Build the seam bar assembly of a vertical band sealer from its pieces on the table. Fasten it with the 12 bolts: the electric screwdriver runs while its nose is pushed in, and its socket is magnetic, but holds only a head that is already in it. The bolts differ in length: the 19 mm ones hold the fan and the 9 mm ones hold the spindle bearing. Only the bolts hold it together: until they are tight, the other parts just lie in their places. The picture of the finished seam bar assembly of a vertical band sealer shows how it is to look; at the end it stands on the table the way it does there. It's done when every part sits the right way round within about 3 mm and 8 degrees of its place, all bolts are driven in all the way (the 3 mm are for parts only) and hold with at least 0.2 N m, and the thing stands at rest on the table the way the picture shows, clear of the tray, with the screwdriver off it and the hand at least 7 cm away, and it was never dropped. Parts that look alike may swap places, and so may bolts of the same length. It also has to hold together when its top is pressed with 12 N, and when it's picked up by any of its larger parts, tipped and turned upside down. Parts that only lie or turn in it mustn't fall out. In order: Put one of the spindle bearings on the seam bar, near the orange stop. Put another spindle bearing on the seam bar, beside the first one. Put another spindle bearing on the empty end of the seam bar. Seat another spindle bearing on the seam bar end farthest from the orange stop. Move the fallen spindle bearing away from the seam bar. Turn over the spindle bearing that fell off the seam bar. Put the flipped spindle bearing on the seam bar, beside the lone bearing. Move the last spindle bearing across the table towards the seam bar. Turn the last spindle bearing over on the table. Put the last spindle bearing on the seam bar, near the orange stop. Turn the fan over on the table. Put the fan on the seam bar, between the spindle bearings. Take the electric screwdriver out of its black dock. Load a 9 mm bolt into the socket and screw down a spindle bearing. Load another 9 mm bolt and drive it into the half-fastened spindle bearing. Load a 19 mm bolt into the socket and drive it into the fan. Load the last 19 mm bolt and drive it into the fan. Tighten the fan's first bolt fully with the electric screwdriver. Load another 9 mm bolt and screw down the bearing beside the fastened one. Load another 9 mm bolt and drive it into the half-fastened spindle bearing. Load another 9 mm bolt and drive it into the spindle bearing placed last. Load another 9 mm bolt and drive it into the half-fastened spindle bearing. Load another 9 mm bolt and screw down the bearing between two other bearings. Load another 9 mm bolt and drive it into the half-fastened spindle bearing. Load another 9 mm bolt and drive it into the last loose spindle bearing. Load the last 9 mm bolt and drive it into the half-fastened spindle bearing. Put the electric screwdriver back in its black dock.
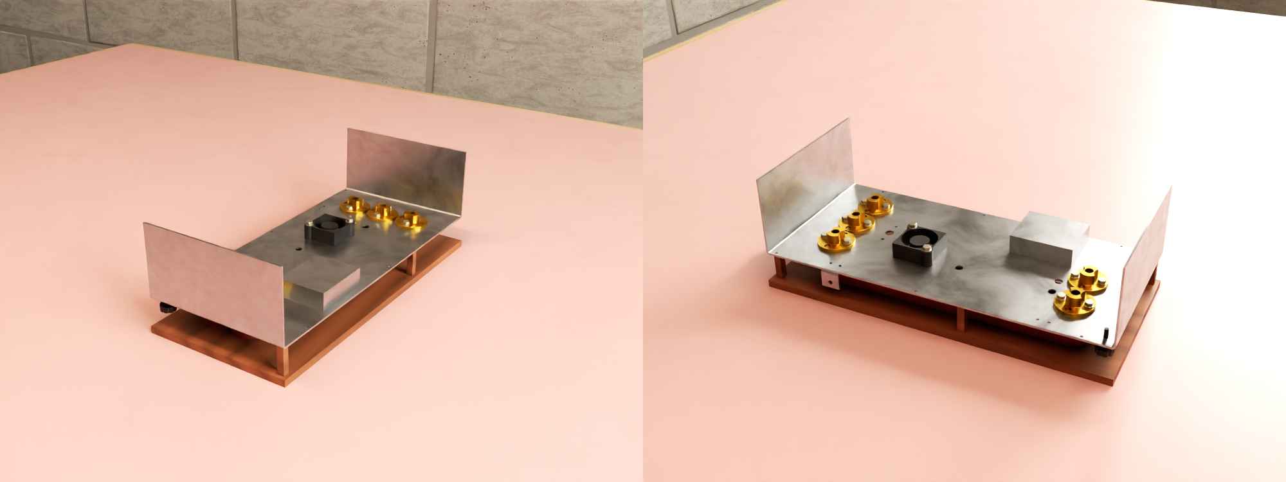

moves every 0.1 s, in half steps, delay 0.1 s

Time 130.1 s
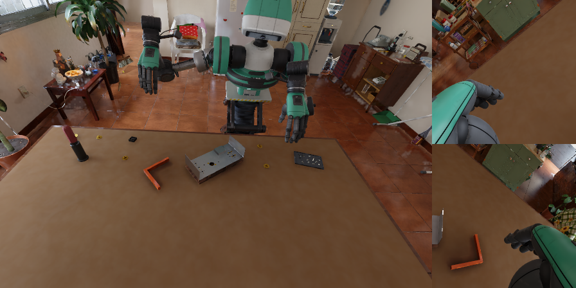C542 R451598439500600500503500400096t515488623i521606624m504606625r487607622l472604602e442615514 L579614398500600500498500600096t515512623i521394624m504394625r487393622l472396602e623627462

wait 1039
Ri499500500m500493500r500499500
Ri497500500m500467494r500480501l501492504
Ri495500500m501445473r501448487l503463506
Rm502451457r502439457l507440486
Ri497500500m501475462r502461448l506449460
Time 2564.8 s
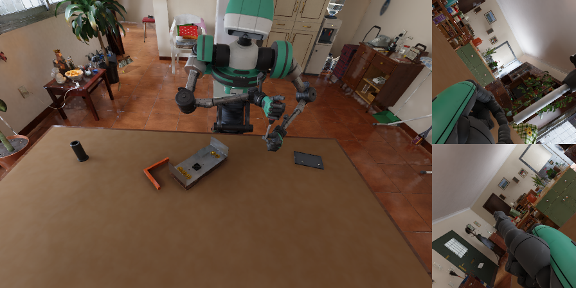C542 R590606422590491456456487411000t565595580i521536568m505532557r488529553l473535566e477631464 L574655427409479464462510592000t518461606i519449608m507456571r490460563l479460556e655644529

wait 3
Li500499500l500500501
Lt499502500i499496500m499500502r500500502l500500502
Lt500504500i499493500m499501503l500501502
Lt500504500i499493500m500500502r500500502
Lm500500502l500501501
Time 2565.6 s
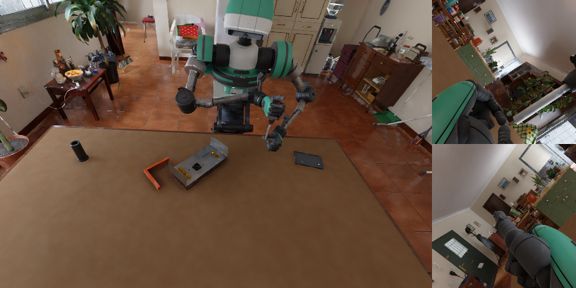C542 R590606422590491456456487411000t565595580i521536568m505532557r488529553l473535566e477631464 L574655427409479464462510592000t518463606i519445607m506456573r490460565l479460558e655644529

Lm500500501l500500501
R500496500
R500492500
R500486500
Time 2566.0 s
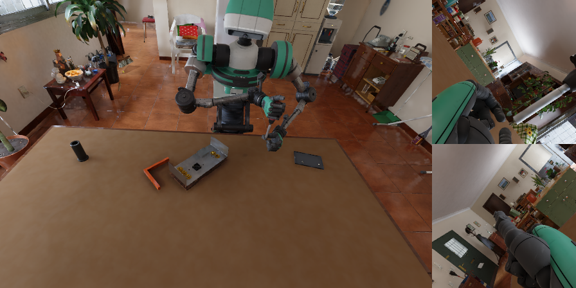C542 R590605422590491456456487411000t565595580i521536568m505532557r488529553l473535566e477631464 L574655427409479464462510592002t518465606i518441608m506456574r490460566l479461560e655644529

R499484502
R482488495 L487500494502502497500
R455494485 L470502487506504494500
R425502472 L451502477511506491500
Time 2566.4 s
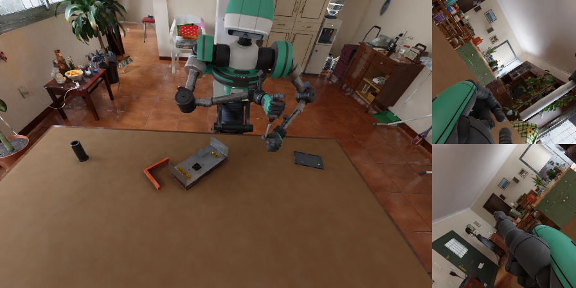C542 R588603421590491456455487411000t565595580i521536568m505532557r488529553l473535566e476630463 L573655426409480465462509592002t518465606i518441608m506456574r490460566l479461560e655645529

R405508466e407484527 L437502472513508487500
R399510464500502500500 L429502470514512483500
R398508466 L427504469512514482500
R398512466e410474548 L429504465513516480500
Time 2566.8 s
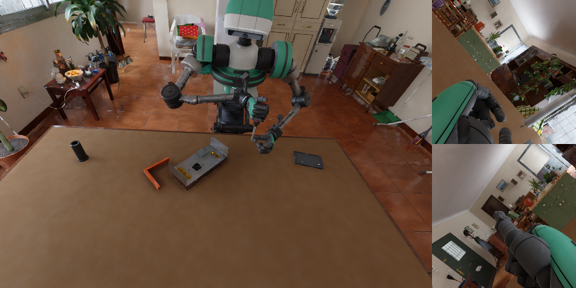C542 R570605414589491456455487412000t565595580i521536568m505532557r488529553l473535566e460628468 L560657420405491470470504595002t518465606i518441608m506456574r490460566l479461560e648651525

R396514462 L429504465513516480500
R397516463 L436502467512518479500
R398516466 L441506470508518477500
R396516465499502502500 L443510470507518476500
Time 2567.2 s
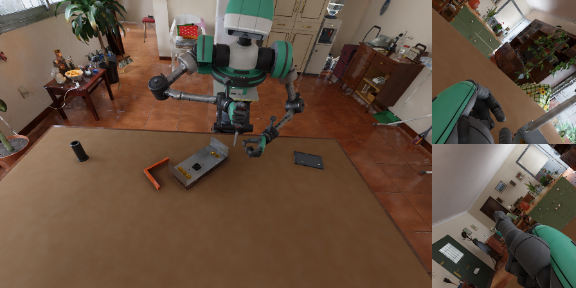C542 R549608407589491456455487412000t565595580i521536568m505532557r488529553l473535566e442623479 L546658414402506482482500598002t518465606i518441608m506456574r490460566l479461560e638657517

R396520465e446472556 L442512471505518477500
R397522463 L444512472505516477500
R398524461 L447512475504516476500
R400526462500502500500 L449512476502516475500
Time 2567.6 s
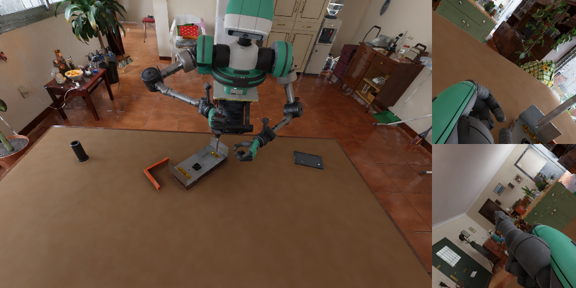C542 R531612400589491455454487412000t565595580i521536568m505532557r488529553l473535566e431618490 L536661409402520493492498600002t518465606i518441608m506456574r490460566l479461560e632657504

R400530462 L451512477500516474500
R403534462 L451512477500514474500
R403536462e489492524 L451512477499514473500
R410536466502502501500 L452512478499514473500
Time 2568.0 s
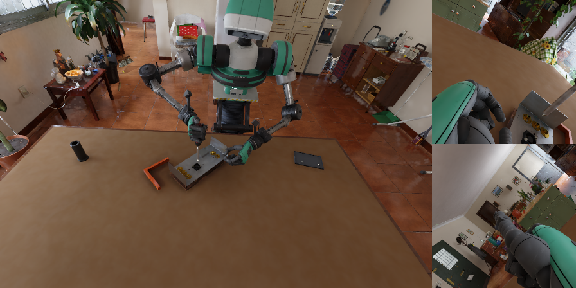C542 R509619391588491454453487413000t565595580i521536568m505532557r488529553l473535566e427617498 L524664404408538505504497600002t518465606i518441608m506456574r490460566l479461560e626654492

R418530472 L454512479496512473500
R446532481 L454514482496512473500
R471534490 L454512482496510473500
R492534497 L456510480494510472500
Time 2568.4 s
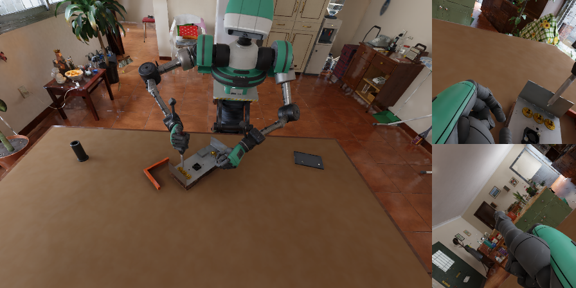C542 R494626385588491453453487413000t565595580i521536568m505532557r488529553l473535566e426616501 L515668400417555512513498599002t518465606i518441608m506456574r490460566l479461560e617649482

R500532500 L456512483494510472500
R502522501 L456512483494508472500
R500512500 L459512482493506471500
R500504500 L459512485492504473500
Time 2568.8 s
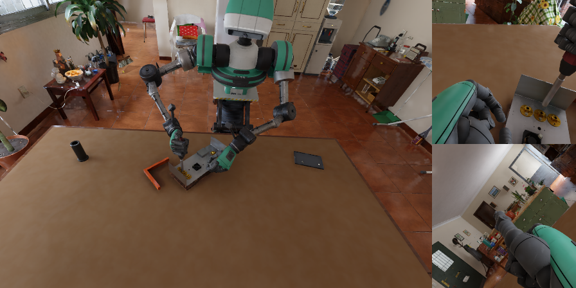C542 R494632385588491453452487413000t565595580i521536568m505532557r488529553l473535566e427618500 L506671396430570515519498598002t518465606i518441608m506456574r490460566l479461560e607644474

R500504500 L461512486492504473500
L460512488492504473500e448458470
R500502500 L459512485492506473500e447448467
L473508487493504481500
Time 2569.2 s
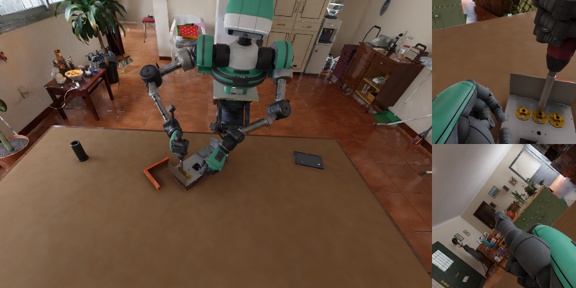C542 R494633385588491453452487413000t565595580i521536568m505532557r488529553l473535566e427619500 L499674393445583513523499597002t518465606i518441608m506456574r490460566l479461560e596637468

L487502494497502491500
hold
hold
hold
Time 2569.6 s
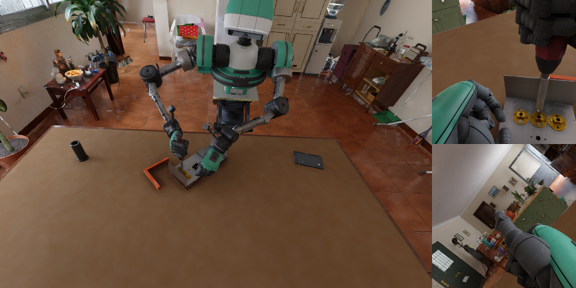C542 R494633385588491453452487413000t565595580i521536568m505532557r488529553l473535566e427619500 L496675392451586513524500597002t518465606i518441608m506456574r490460566l479461560e591632465

hold
hold
hold
hold
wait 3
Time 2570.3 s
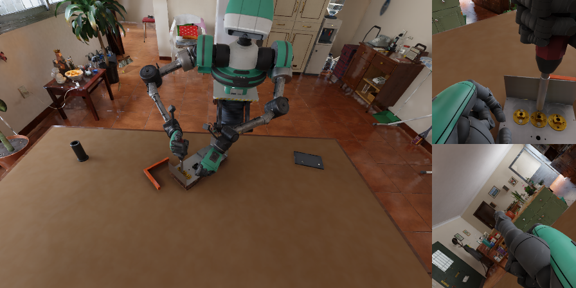C542 R494633385588491453452487413000t565595580i521536568m505532557r488529553l473535566e427619500 L496675392451586512524500597002t518465606i518441608m506456574r490460566l479461560e591632465

hold
hold
hold
hold
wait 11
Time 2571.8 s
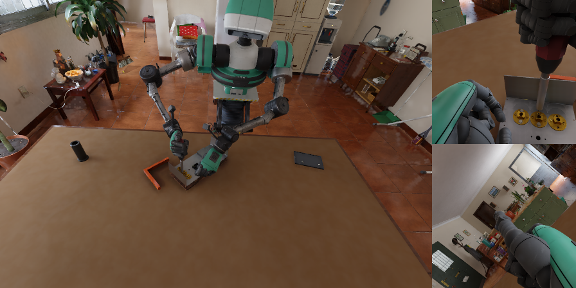C542 R494633385588491453452487413000t565595580i521536568m505532557r488529553l473535566e427619500 L497675392451586512524500597002t518465606i518441608m506456574r490460566l479461560e591632465

hold
hold
hold
hold
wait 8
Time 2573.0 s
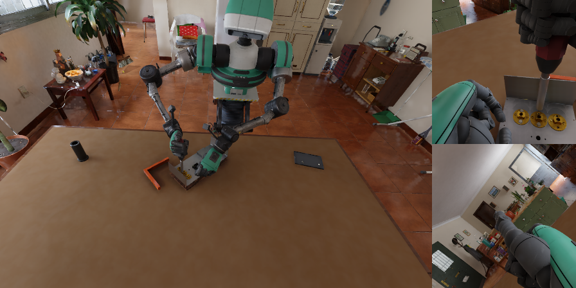C542 R494633385588491453452487413000t565595580i521536568m505532557r488529553l473535566e427619500 L496675392451586512524500597002t518465606i518441608m506456574r490460566l479461560e591632465

hold
hold
hold
hold
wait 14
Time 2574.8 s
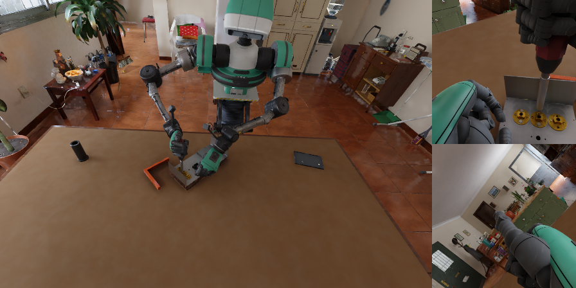C542 R494633385588491453452487413000t565595580i521536568m505532557r488529553l473535566e427619500 L496675392451586512524500597002t518465606i518441608m506456574r490460566l479461560e591632465

hold
hold
hold
hold
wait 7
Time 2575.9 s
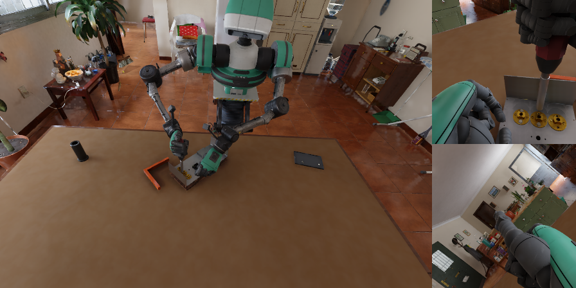C542 R494633385588491453452487413000t565595580i521536568m505532557r488529553l473535566e427619500 L496675392451586512524500597002t518465606i518441608m506456574r490460566l479461560e591632465

hold
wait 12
R501502503
R501506503
R502506501
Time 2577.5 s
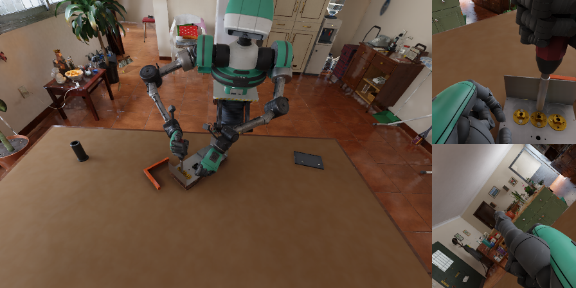C542 R494634385588491453452487413000t565595580i521536568m505532557r488529553l473535566e427619500 L497675392451586512524500597002t518465606i518441608m506456574r490460566l479461560e591632465

R500504500
hold
R502502501
R502502501
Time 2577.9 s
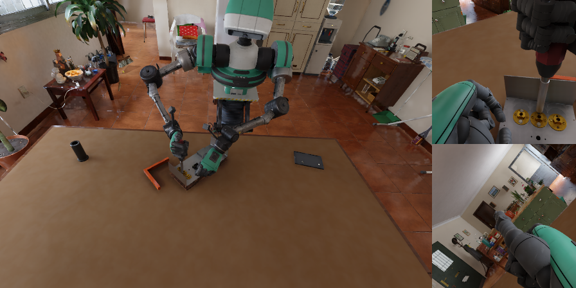C542 R494635385588491453452487413000t565595580i521536568m505532557r488529553l473535566e427619499 L496675392451586512524500597002t518465606i518441608m506456574r490460566l479461560e591632465

hold
R500502500
hold
R501502503
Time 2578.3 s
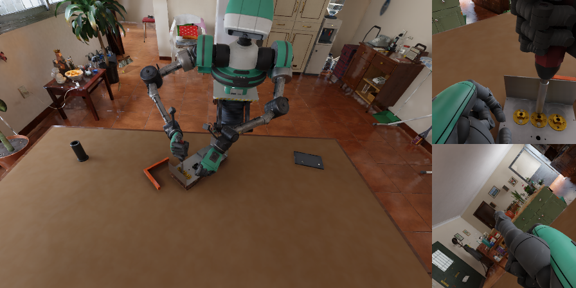C542 R494635385588491453452487413000t565595580i521536568m505532557r488529553l473535566e427620499 L496675392451586512524500597002t518465606i518441608m506456574r490460566l479461560e591632465

hold
L500500500
hold
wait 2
R500500500
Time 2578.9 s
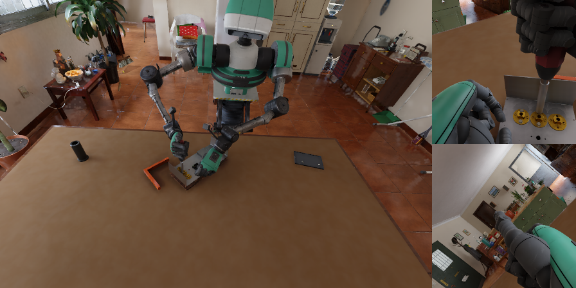C542 R494636385588491453453487413000t565595580i521536568m505532557r488529553l473535566e427620499 L497675392451586512524500597002t518465606i518441608m506456574r490460566l479461560e591632465

hold
hold
hold
hold
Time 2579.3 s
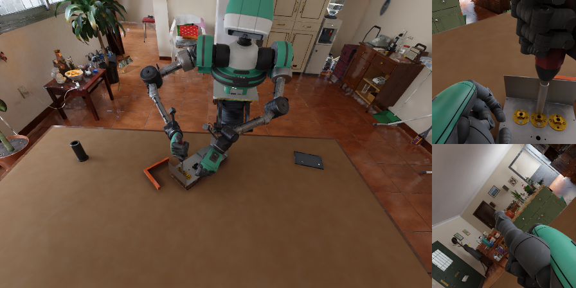C542 R494636385588491453452487413000t565595580i521536568m505532557r488529553l473535566e427620499 L496675392451586512524500597002t518465606i518441608m506456574r490460566l479461560e591632465

hold
R500498500
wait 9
R502502501
R503504499
R503508499
